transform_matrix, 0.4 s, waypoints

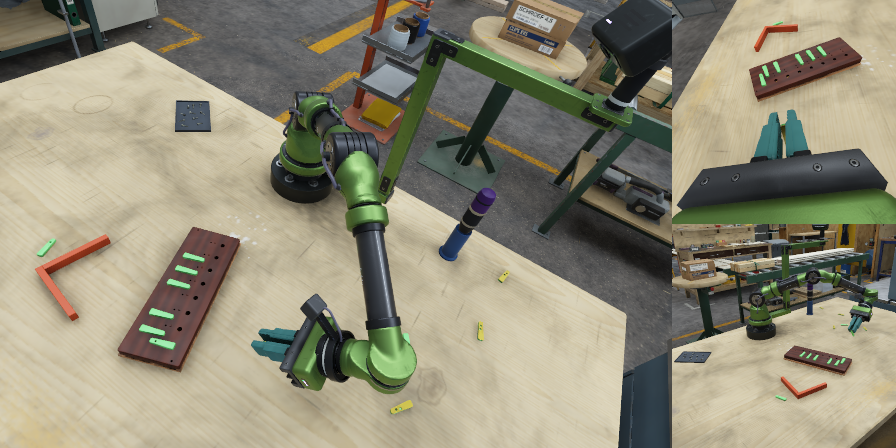R 446 234 865, 13 -81 -58, -99 -16 0, 12. Camera 654 378 1460, -62 -24 -74, -53 83 18
matrix: 0.091 -0.987 0.133 0.446 -0.568 -0.162 -0.807 0.234 0.818 -0.002 -0.575 0.865; gripper: 0.012

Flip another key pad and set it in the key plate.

matrix: 0.106 -0.859 0.501 0.443 -0.185 -0.512 -0.838 0.213 0.977 -0.004 -0.213 0.834; gripper: 0.009
